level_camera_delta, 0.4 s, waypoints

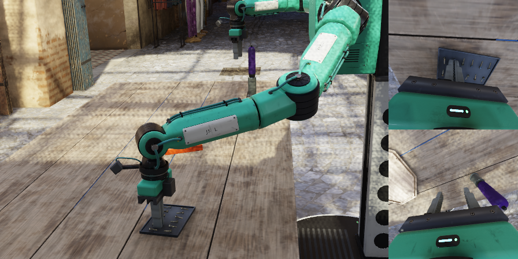R 179 374 2206, 0 100 0, 35 0 94, 54. L -116 574 1060, 0 100 0, 29 0 96, 2. Base. Camera 589, -2 31 95, 100 5 0

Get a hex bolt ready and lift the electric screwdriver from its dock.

R572441587500518500500 L500502500500500500498 B500500500
